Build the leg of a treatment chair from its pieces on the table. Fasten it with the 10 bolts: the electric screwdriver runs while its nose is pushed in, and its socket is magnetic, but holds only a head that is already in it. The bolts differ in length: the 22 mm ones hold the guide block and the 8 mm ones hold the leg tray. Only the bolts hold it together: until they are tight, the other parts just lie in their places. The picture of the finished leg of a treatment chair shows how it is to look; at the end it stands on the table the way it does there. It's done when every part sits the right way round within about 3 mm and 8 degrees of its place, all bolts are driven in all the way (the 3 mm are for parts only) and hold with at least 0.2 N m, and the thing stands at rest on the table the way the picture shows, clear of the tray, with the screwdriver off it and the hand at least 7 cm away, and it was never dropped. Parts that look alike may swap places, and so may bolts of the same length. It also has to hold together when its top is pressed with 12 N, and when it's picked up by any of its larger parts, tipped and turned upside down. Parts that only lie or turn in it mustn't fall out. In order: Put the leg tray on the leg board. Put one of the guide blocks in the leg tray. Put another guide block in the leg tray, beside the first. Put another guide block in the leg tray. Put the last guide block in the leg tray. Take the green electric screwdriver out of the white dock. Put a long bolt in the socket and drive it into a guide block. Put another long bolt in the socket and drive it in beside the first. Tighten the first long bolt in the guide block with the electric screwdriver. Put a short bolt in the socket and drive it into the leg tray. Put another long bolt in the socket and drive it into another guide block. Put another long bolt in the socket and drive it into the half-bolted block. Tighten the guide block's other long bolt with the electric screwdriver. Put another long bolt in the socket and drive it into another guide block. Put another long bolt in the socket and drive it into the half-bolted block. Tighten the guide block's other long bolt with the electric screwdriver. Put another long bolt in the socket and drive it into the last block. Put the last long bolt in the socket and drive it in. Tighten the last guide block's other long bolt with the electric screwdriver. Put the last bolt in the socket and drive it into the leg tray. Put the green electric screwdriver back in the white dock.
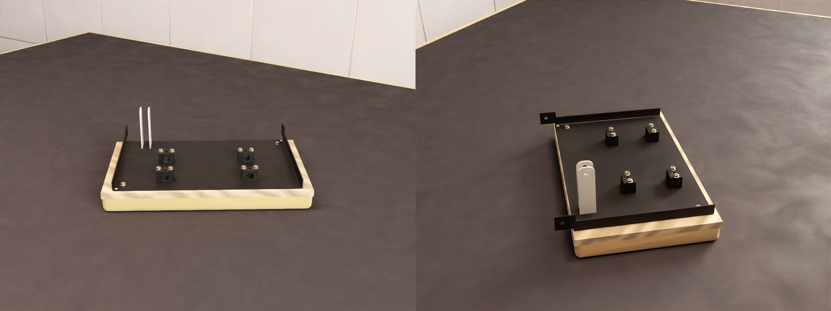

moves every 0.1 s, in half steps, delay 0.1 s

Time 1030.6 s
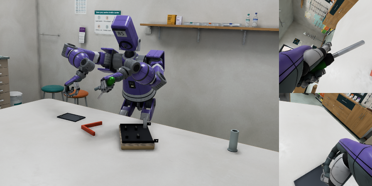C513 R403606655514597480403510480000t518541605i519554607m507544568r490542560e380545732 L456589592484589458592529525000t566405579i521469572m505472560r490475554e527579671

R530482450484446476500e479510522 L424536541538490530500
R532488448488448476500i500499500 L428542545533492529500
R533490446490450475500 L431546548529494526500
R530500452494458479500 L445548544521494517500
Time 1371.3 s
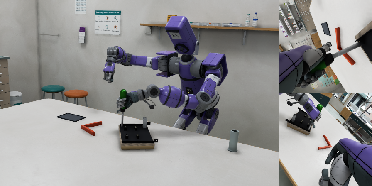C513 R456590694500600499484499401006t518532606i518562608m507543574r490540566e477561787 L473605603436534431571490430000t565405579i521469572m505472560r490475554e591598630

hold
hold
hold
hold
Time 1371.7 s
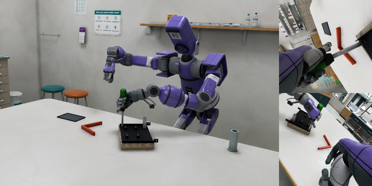C513 R456590694500600499484499401006t518532606i518562608m507543574r490540566e477561787 L473604603436533431571490430000t565405579i521469572m505472560r490475554e591598630

hold
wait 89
L500494500
L500490502
L498482502
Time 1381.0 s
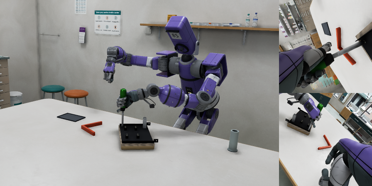C513 R456590694500600499484499401006t518532606i518562608m507543574r490540566e477561787 L473604603436534431570490430000t565405579i521469572m505472560r490475554e591597630

L496474501
L490472500
L484476499
L483484497500500502500
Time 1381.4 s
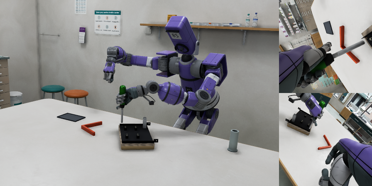C513 R456590694500600499484499401006t518532606i518562608m507543574r490540566e477561787 L471599603436534431570490430000t565405579i521469572m505472560r490475554e589595630

L489494496
L494500499
hold
hold
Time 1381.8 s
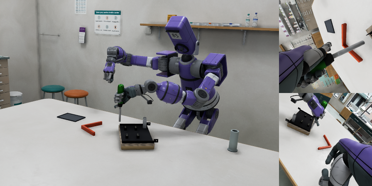C513 R456590694500600499484499401006t518532606i518562608m507543574r490540566e477561787 L469598602436533431571490430000t565405579i521469572m505472560r490475554e587594630

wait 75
L508496497
L517494491
L538494475
L562494461
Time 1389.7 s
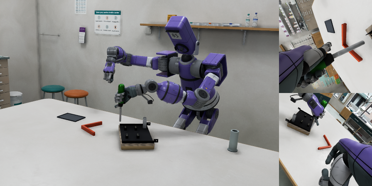C513 R456590694500600499484499401006t518532606i518562608m507543574r490540566e477561787 L472598601436533431570491430000t565405579i521469572m505472560r490475554e590594628

L575496455502500498500
L571500462
L550502471
L528504483
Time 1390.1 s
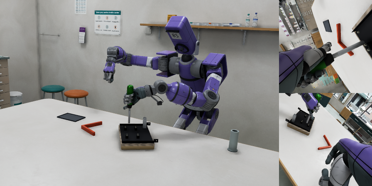C513 R456590694500600499484499401006t518532606i518562608m507543574r490540566e477561787 L486597593436534431570490430000t565405579i521469572m505472560r490475554e602595624

L513502492
hold
hold
hold
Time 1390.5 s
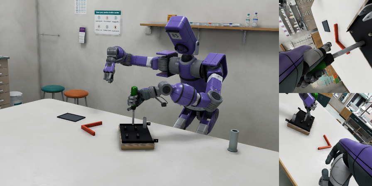C513 R456590694500600499484499401006t518532606i518562608m507543574r490540566e477561787 L488598591436534431570490430000t565405579i521469572m505472560r490475554e604595623

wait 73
L501498494
L503494483
L505492459
L509492434
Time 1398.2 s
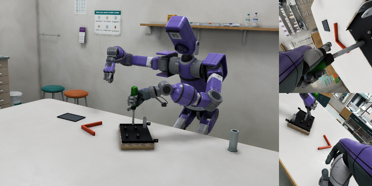C513 R456590694500600499484499401006t518532606i518562608m507543574r490540566e477561787 L488597587436534431570490430000t565405579i521469572m505472560r490475554e604593623

L510496417
L512498417
L511500421
L511504435
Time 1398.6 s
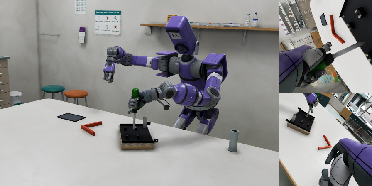C513 R456590694500600499484499401006t518532606i518562608m507543574r490540566e477561787 L490597570436534431570491430000t565405579i521469572m505472560r490475554e599589622

L507506458
L504504477
L500500490
hold
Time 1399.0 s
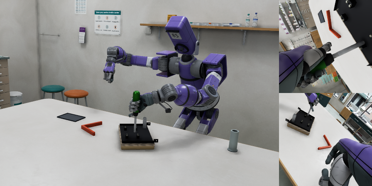C513 R456590694500600499484499401006t518532606i518562608m507543574r490540566e477561787 L491598564436534431570490429000t565405579i521469572m505472560r490475554e596587623

hold
hold
hold
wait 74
Le495508505
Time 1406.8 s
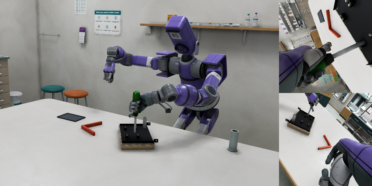C513 R456590694500600499484499401006t518532606i518562608m507543574r490540566e477561787 L491598564436534431570490430000t565405579i521469572m505472560r490475554e596587623

Le488516510
L498498502e480522516
Re500492500 Le477520518
Le475520520
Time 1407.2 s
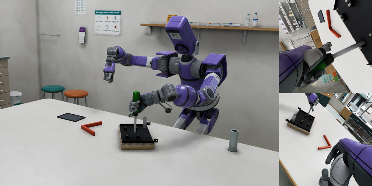C513 R456590694500600500484500401006t518532606i518562608m507543574r490540566e477561787 L491598564436534431570490429000t565405579i521469572m505472560r490475554e593591625

Le475518520
Le473514521
L496498499
L487496496
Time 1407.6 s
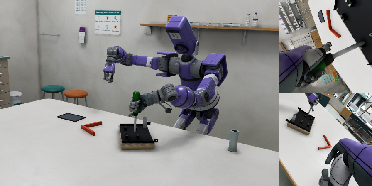C513 R456590694500600499484499401006t518532606i518562608m507543574r490540566e478560787 L491598564436534431570490429000t565405579i521469572m505472560r490475554e588593629

L472494493
L454494492
L446498493
L448500495
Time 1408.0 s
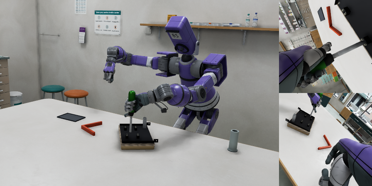C513 R456590694500600499484499401006t518532606i518562608m507543574r490540566e478560787 L483598562436534431570490429000t565405579i521469572m505472560r490475554e579583630

L465502500
L480502503
hold
hold
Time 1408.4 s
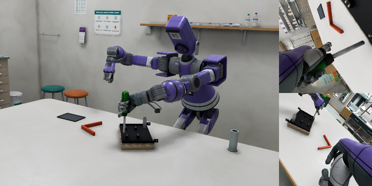C513 R456590694500600499484499401006t518532606i518562608m507543574r490540566e478560787 L478599563436534431570490430000t565405579i521469572m505472560r490475554e573572632

hold
L500498500
hold
hold
hold
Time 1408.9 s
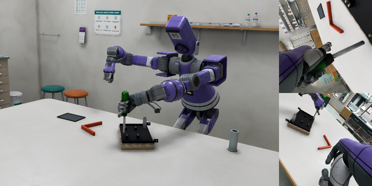C513 R456590694500600499484499401006t518532606i518562608m507543574r490540566e478560787 L478598563436534431570490430000t565405579i521469572m505472560r490475554e573571632

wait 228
L499496504
L496496511
L495496527
L494496548e536592500
